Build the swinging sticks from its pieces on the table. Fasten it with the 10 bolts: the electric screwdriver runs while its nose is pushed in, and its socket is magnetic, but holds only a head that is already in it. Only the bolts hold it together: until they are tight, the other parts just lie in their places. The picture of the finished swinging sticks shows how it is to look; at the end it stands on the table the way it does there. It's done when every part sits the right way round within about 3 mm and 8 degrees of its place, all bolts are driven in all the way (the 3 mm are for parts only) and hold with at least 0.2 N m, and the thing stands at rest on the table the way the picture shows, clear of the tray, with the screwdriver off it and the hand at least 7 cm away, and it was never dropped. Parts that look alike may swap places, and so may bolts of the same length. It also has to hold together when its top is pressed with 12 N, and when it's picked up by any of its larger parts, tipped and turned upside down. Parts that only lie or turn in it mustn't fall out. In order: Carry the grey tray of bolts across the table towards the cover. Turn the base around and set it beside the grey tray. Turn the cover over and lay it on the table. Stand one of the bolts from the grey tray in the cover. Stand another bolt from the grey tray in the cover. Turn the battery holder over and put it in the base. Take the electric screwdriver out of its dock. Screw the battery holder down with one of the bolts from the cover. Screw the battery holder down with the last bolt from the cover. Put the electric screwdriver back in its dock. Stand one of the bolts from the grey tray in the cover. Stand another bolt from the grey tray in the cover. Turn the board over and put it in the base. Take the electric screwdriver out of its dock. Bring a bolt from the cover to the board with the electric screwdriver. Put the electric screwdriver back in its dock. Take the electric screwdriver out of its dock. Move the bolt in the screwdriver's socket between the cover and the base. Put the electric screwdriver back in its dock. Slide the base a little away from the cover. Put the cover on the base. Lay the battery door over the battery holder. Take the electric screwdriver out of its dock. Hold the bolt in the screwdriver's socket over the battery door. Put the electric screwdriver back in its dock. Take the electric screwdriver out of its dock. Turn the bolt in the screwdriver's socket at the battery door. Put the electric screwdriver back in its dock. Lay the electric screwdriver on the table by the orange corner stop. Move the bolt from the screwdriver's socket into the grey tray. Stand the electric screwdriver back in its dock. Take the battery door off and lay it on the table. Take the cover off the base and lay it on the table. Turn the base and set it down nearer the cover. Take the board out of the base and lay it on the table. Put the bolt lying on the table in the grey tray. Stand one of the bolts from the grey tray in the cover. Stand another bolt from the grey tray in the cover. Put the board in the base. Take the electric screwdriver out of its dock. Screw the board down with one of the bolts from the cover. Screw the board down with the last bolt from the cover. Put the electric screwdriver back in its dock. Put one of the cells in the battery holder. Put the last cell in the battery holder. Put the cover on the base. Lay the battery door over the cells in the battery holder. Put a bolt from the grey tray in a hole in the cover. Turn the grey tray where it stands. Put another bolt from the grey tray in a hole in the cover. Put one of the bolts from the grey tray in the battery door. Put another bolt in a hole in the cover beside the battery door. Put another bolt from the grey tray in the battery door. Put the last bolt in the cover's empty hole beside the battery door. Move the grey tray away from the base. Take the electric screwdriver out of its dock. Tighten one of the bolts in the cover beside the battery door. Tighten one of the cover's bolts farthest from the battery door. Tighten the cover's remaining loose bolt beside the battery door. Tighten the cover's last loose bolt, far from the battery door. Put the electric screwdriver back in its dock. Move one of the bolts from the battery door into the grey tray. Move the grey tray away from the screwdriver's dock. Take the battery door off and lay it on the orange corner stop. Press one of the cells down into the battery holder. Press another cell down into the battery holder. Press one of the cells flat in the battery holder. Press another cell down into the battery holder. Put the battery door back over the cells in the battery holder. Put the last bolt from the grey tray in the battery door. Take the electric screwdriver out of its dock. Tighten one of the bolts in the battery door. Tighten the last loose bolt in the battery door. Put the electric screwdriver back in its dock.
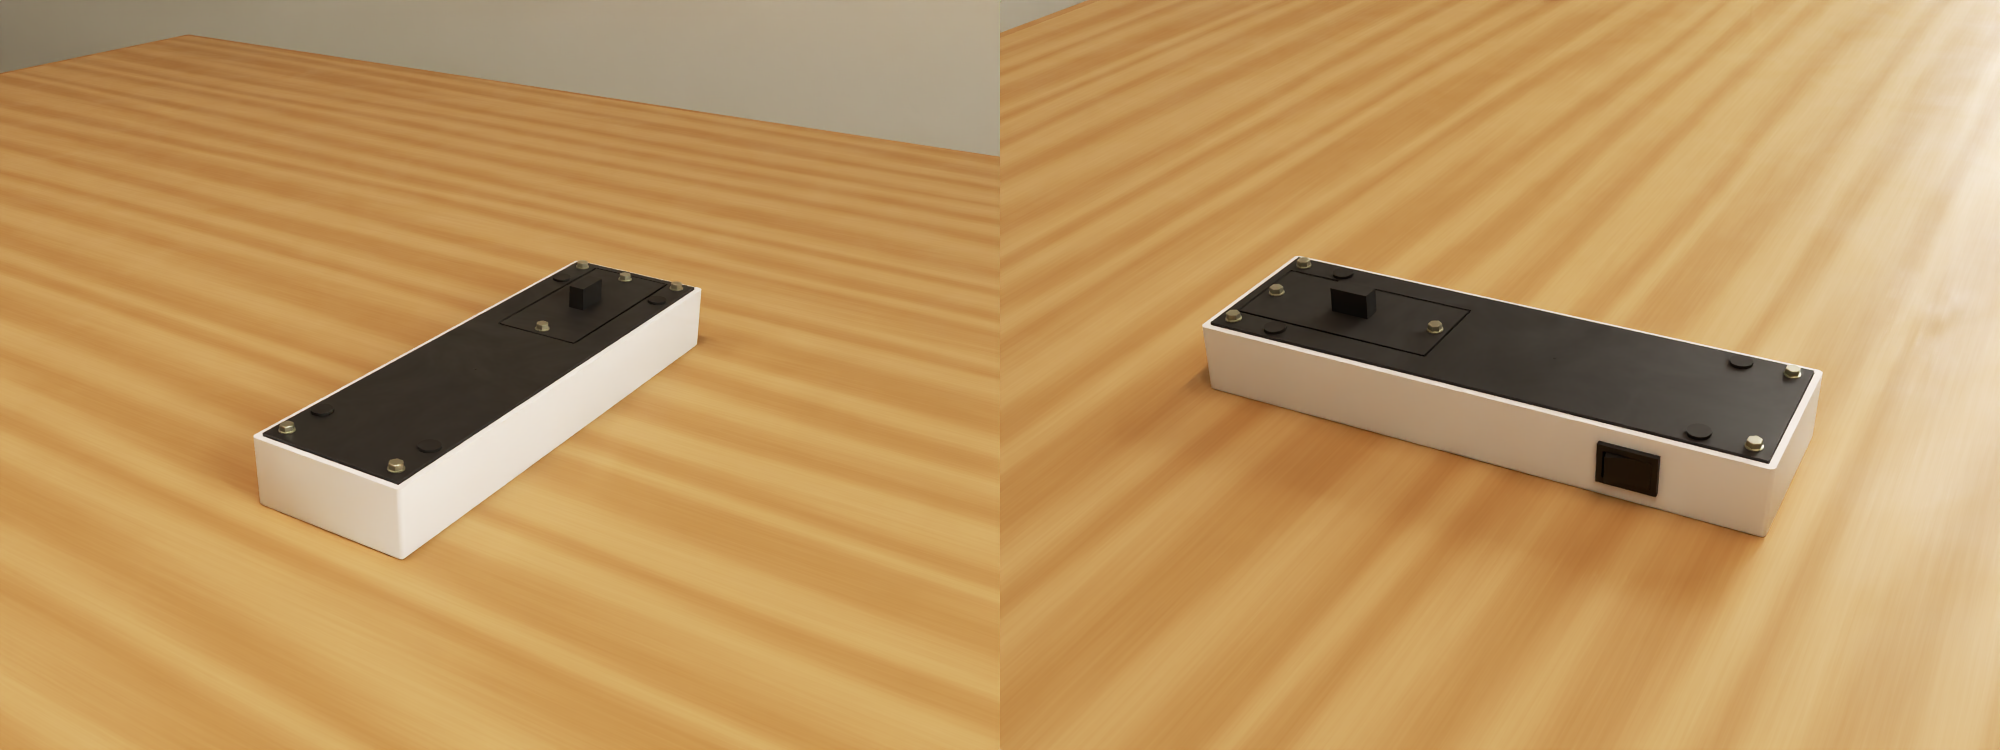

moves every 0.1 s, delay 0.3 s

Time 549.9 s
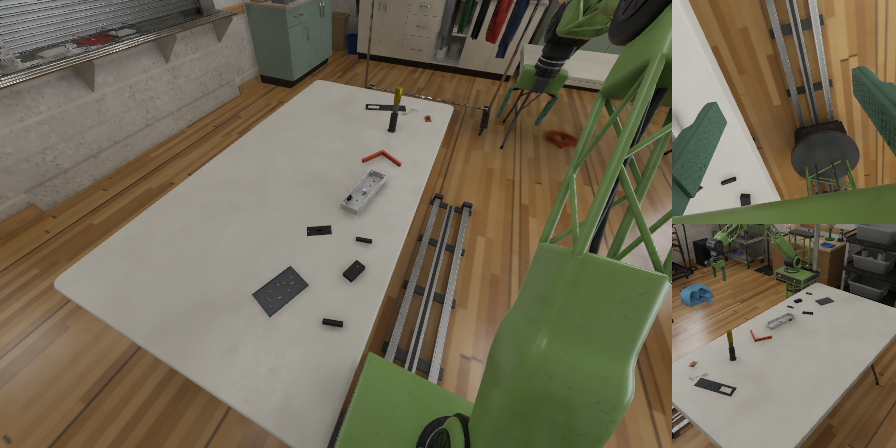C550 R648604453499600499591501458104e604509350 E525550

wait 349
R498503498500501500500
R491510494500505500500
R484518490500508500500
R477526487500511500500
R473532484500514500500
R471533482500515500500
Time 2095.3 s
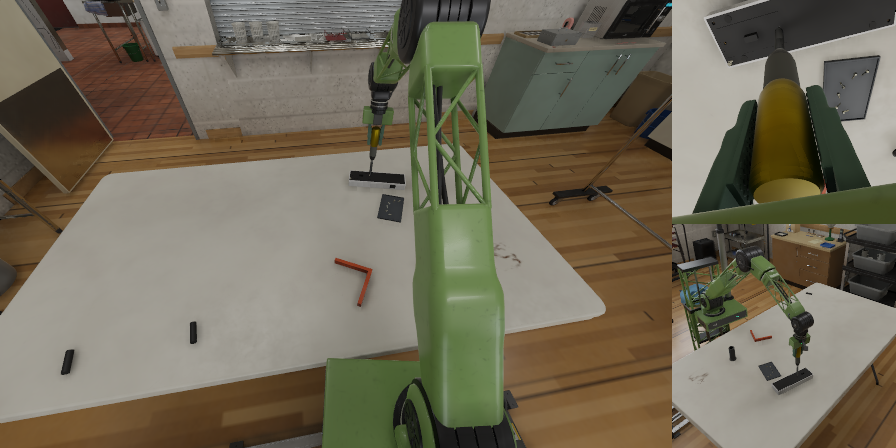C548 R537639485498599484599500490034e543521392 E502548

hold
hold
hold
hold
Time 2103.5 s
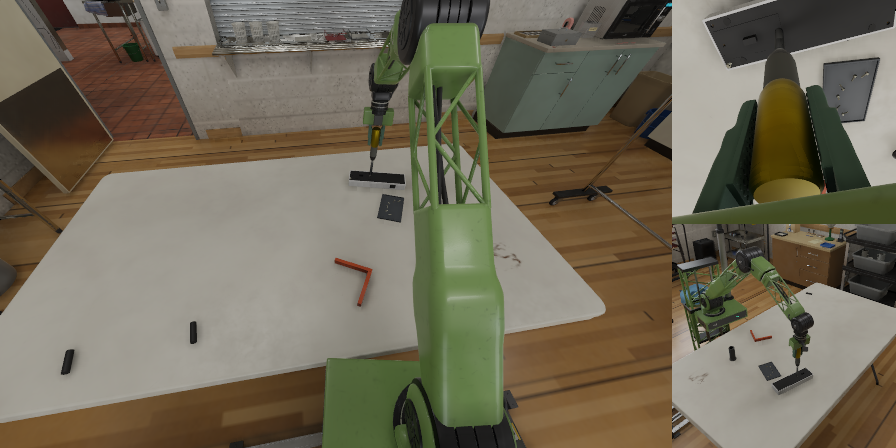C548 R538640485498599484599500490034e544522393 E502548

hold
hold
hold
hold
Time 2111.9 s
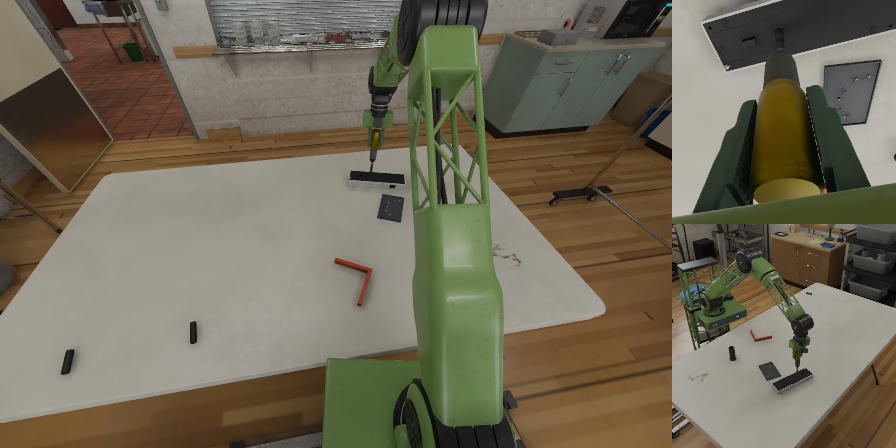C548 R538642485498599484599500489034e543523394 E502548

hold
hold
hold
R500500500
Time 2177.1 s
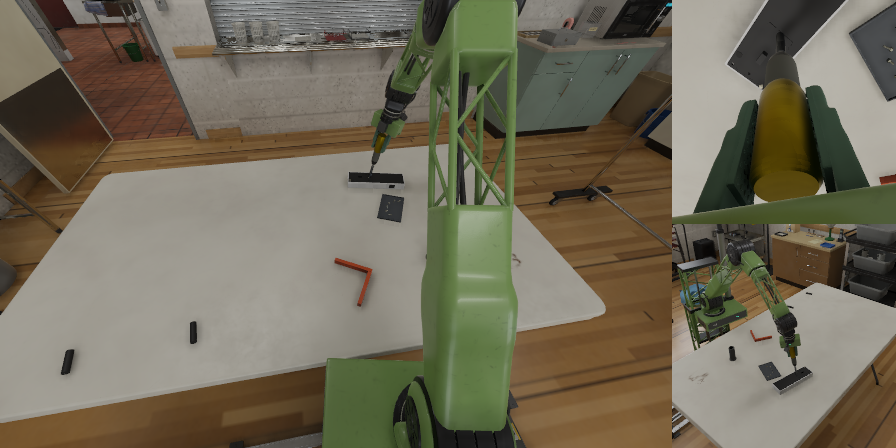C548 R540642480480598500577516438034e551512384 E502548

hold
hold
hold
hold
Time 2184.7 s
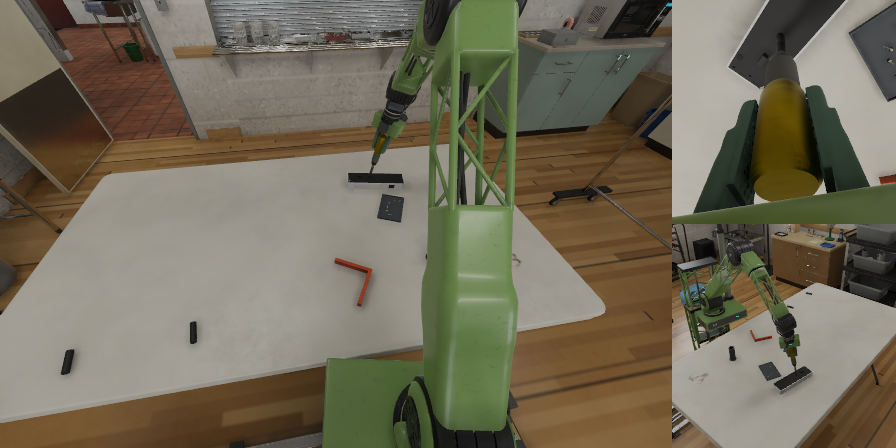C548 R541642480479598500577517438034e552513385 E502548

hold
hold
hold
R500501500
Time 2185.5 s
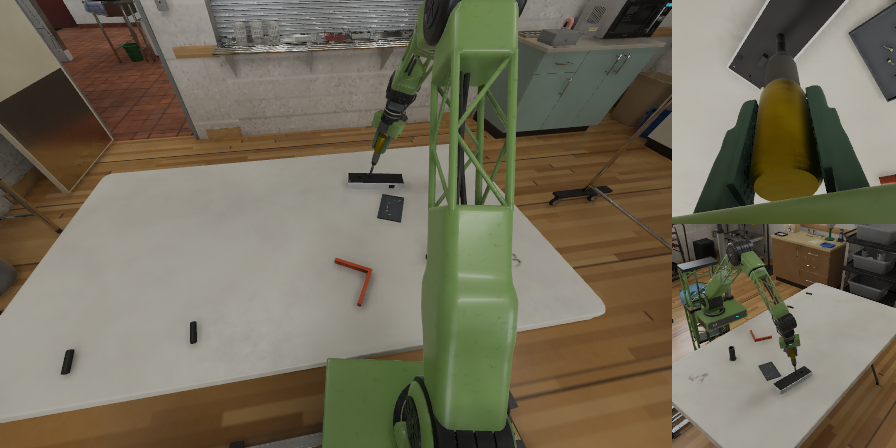C548 R540642480478598501577517438034e552513385 E502548

hold
R500499500
R500498500
R500497500
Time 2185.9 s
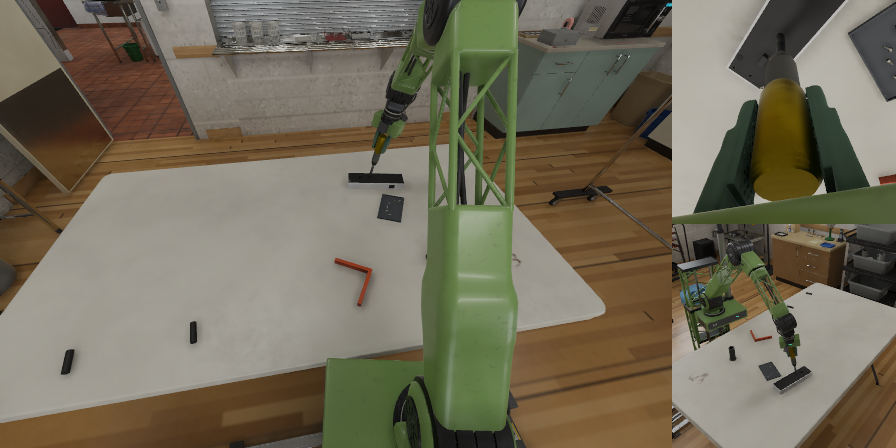C548 R541642480479598500577516438034e551513385 E502548

R500496500
hold
hold
hold
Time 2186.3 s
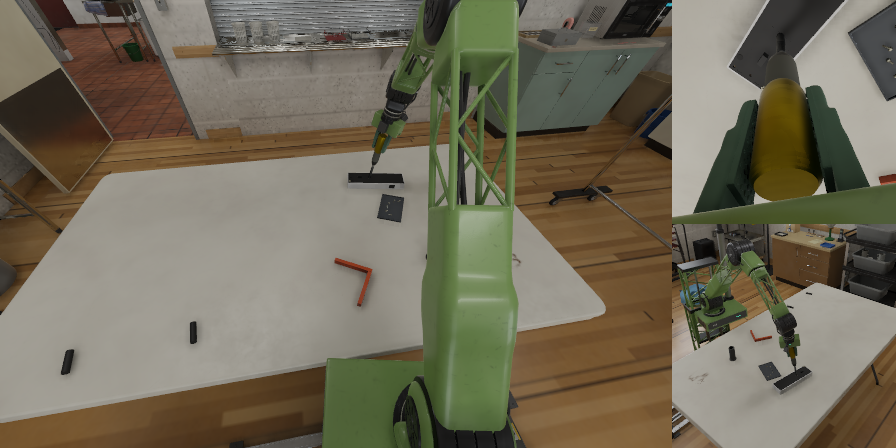C548 R541642480479598500577517438034e552512384 E502548

hold
hold
hold
hold
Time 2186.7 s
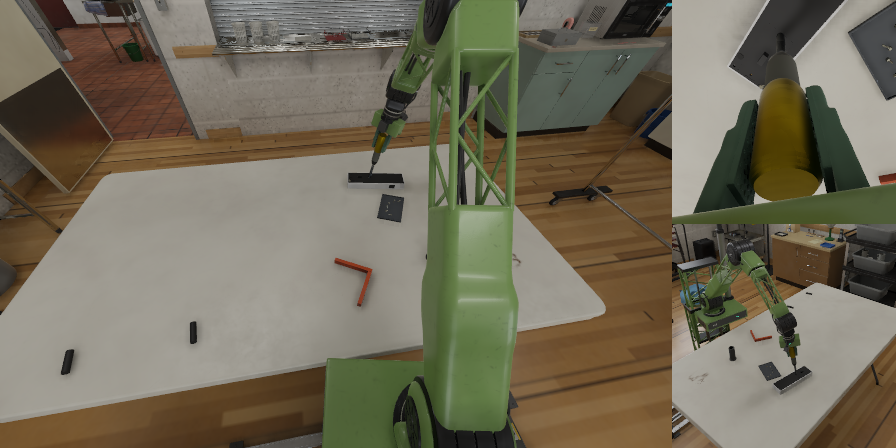C548 R541641480479598500577517438034e551512384 E502548

hold
hold
hold
hold
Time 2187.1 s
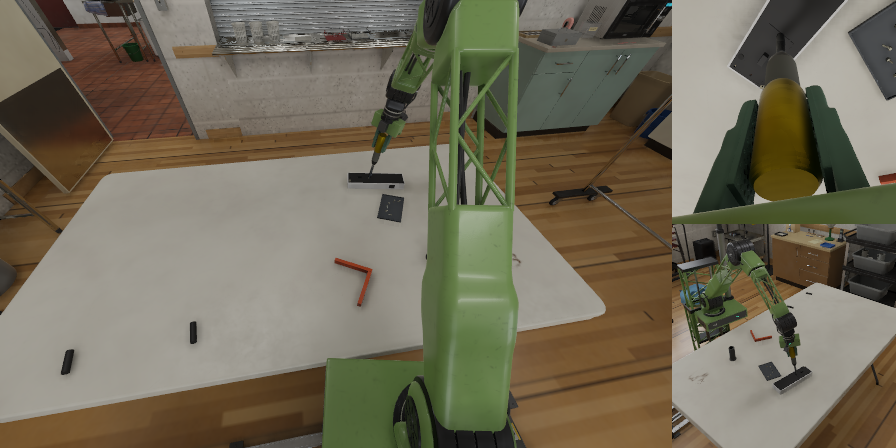C548 R541641480479598500577517438034e551512384 E502548

hold
hold
hold
hold
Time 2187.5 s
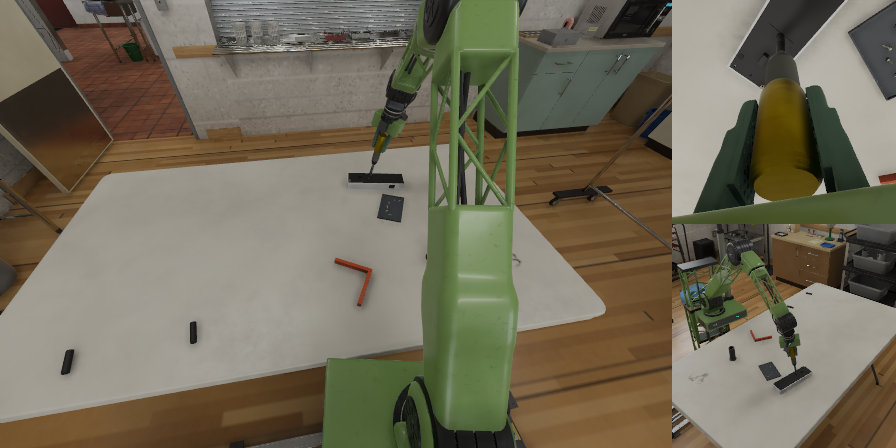C548 R541641480479598500577517438034e551512384 E502548

hold
hold
hold
hold
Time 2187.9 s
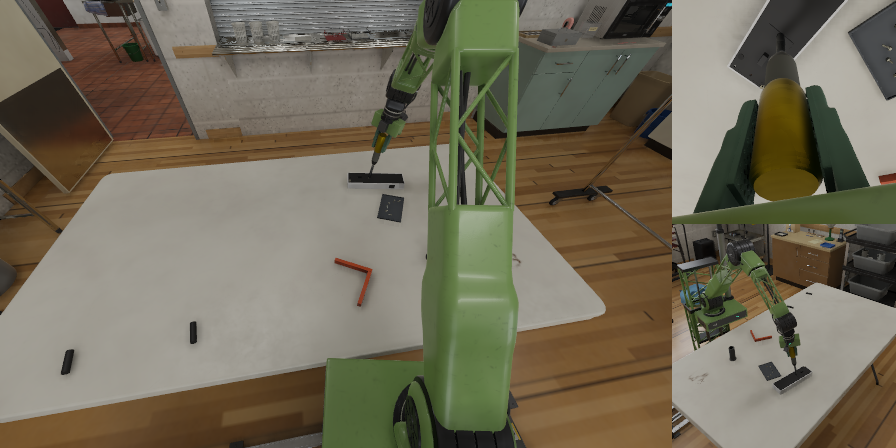C548 R541641480479598500577517438034e551512384 E502548

hold
hold
hold
hold
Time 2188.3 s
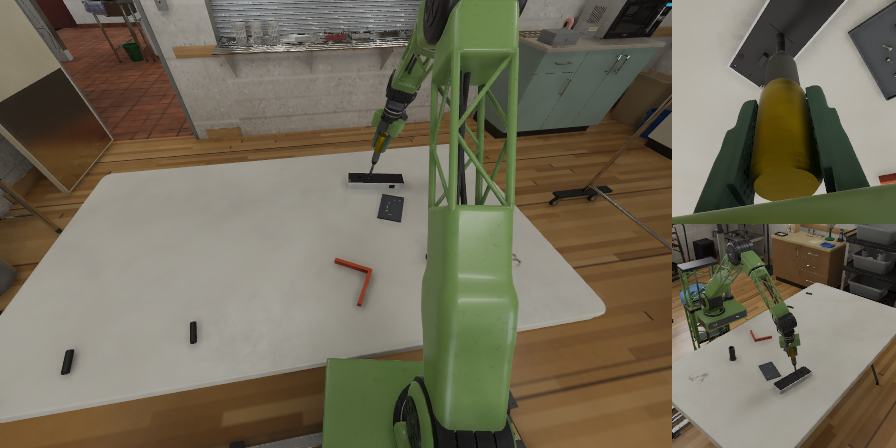C548 R541641480479598500577517438034e551512384 E502548

hold
hold
hold
hold
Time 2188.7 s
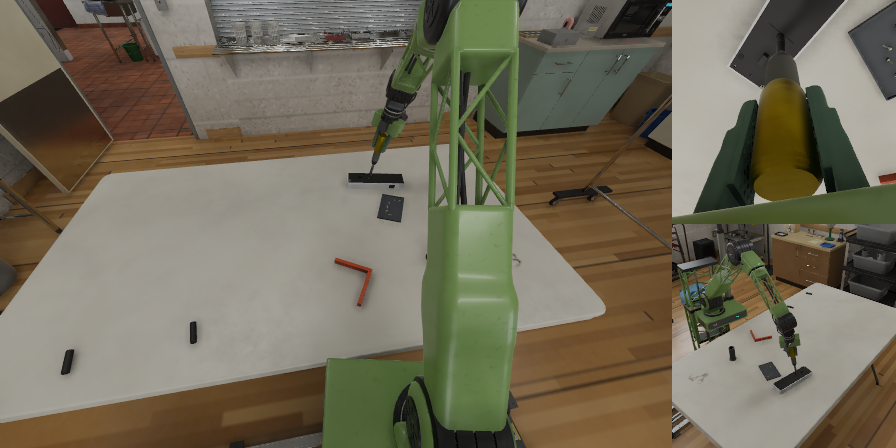C548 R541641480479598500577517438034e551512384 E502548

hold
hold
hold
hold
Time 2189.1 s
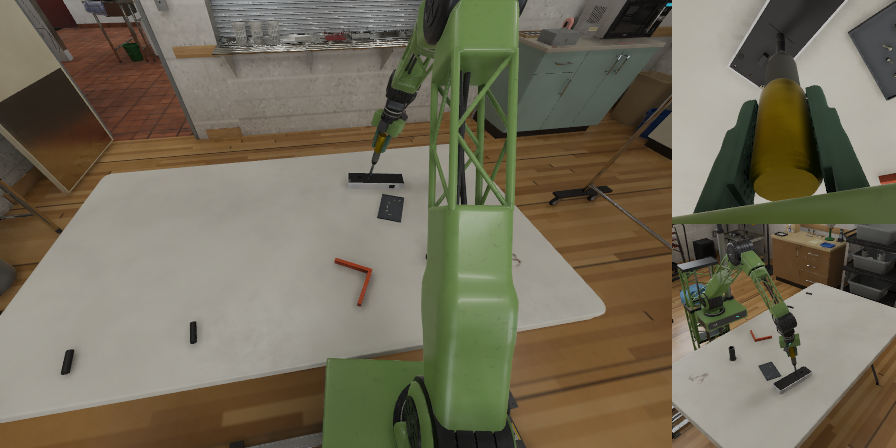C548 R541641480479598500577517438034e551512384 E502548

hold
hold
hold
hold
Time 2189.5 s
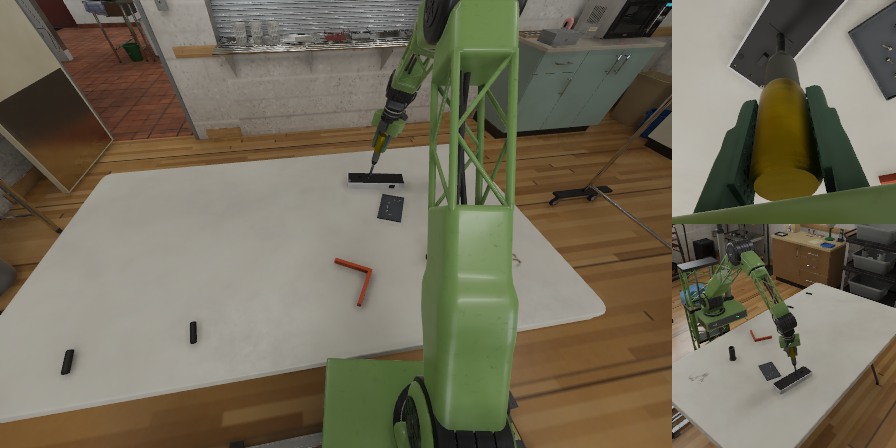C548 R541641480479598500577517438034e551512384 E502548

hold
hold
hold
hold
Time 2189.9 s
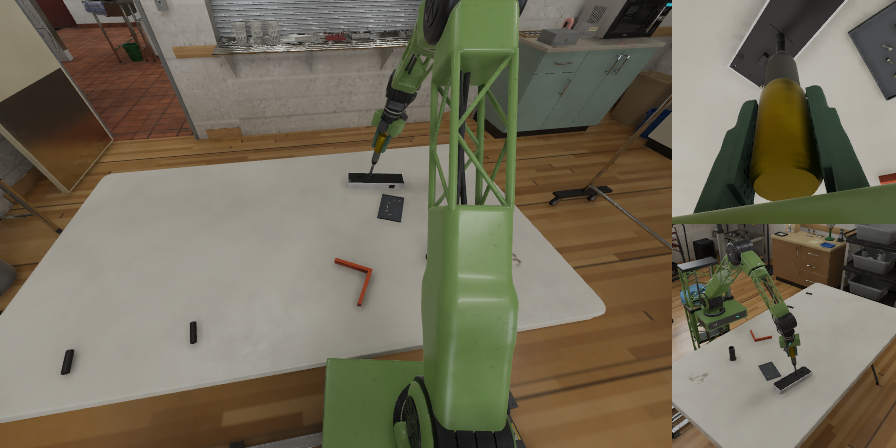C548 R541641480479598500577517438034e551512384 E502548

hold
hold
hold
hold
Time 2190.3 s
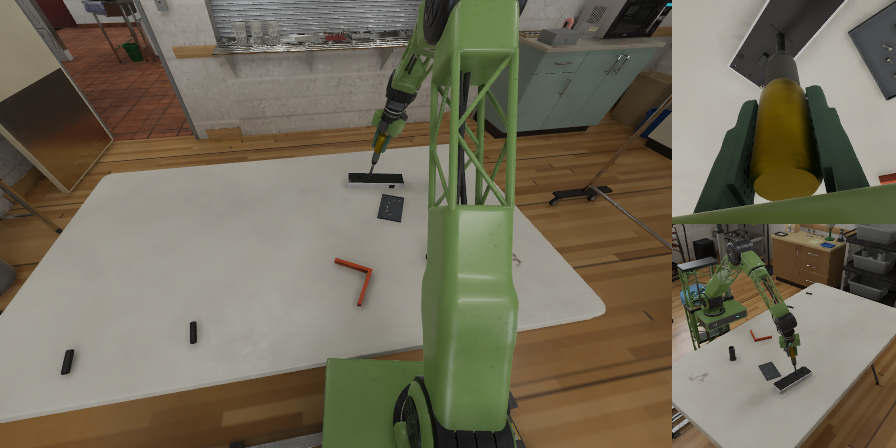C548 R541641480479598500577517438034e551512384 E502548

hold
hold
hold
hold
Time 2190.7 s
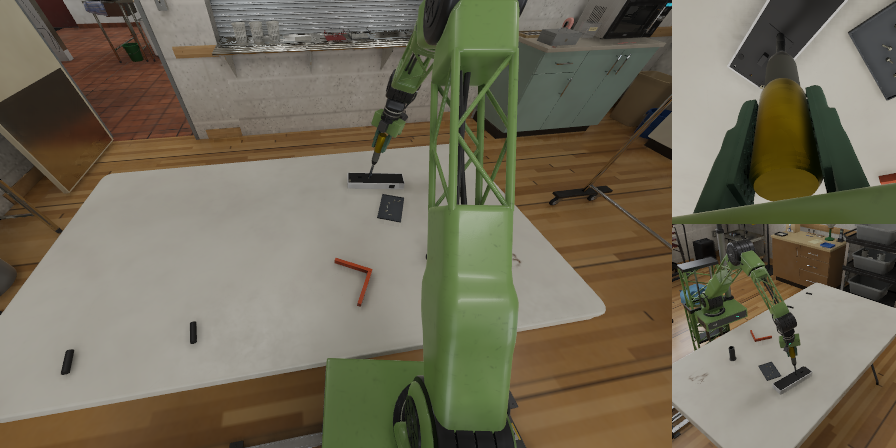C548 R541641480479598500577517438034e551512384 E502548

hold
hold
hold
hold
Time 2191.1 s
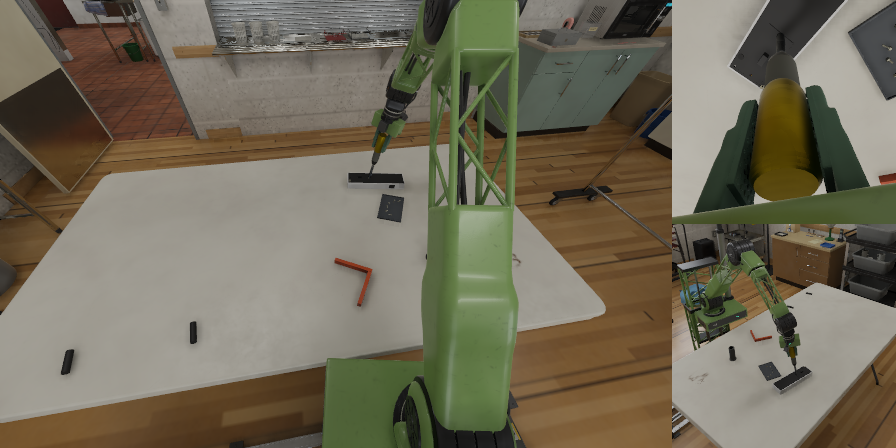C548 R541641480479598500577517438034e551512384 E502548

R499499500
R497499501499500498500
R496499502497500496500
R494499503496500495500
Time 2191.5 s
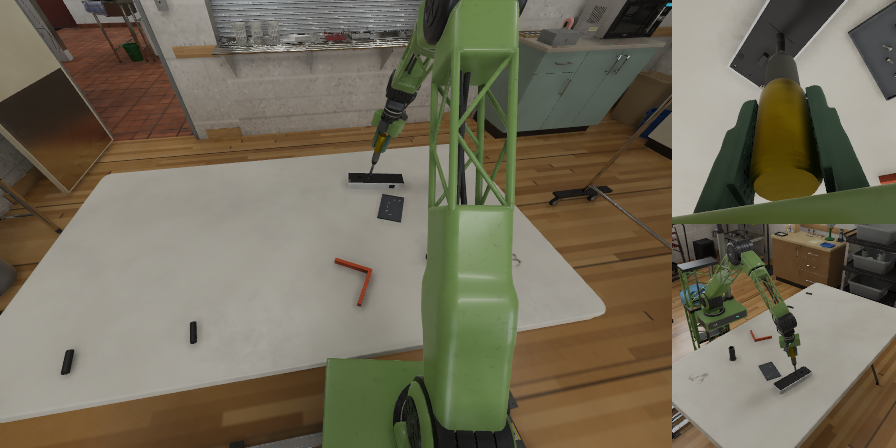C548 R540641480479598500577517438034e551512384 E502548

R493499504496500495500
R493498505495500495500
R494499506495500495500
R496499504
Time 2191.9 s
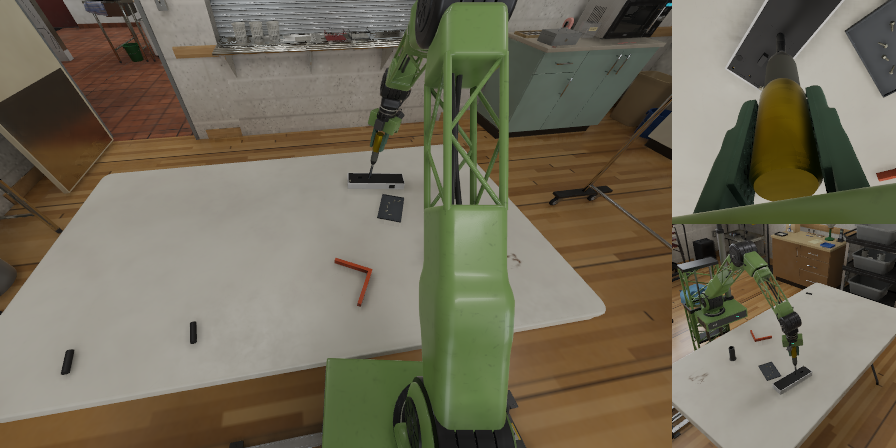C548 R538641481485599496577509437034e549514386 E502548

R498499501500500499500
hold
hold
hold
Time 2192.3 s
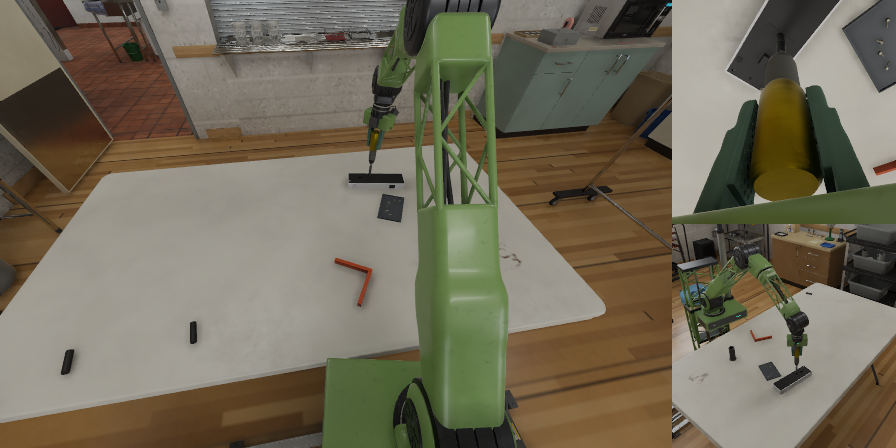C548 R536641483490599490578501437034e545518389 E502548

hold
hold
hold
hold
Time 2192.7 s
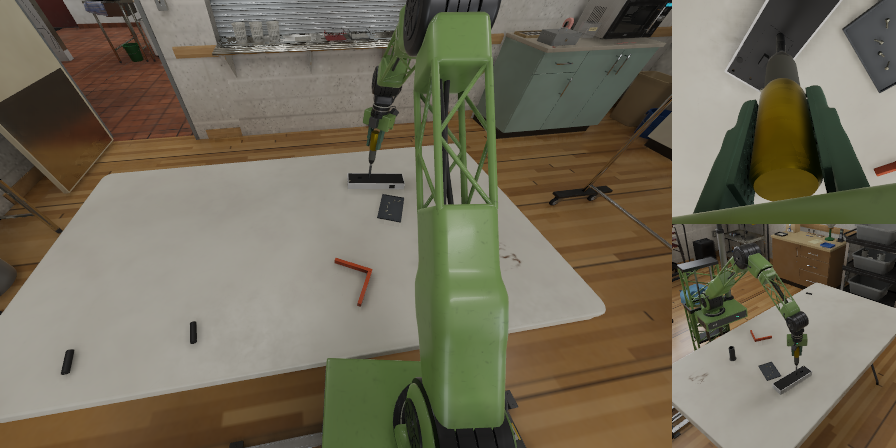C548 R536641483491599491578502437034e545517389 E502548

hold
hold
hold
hold
